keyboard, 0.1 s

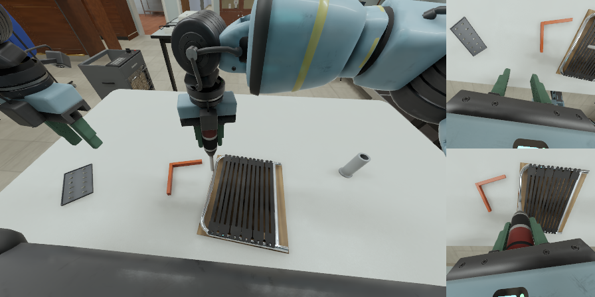R -34 276 258, -1 100 0, 99 2 13, 37. L -305 237 224, 0 100 0, 98 0 -19, 43. Base. Head 5 50. Camera 523, 0 76 65, 100 0 0

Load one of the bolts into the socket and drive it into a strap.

R> x12 B -11 12 0.0
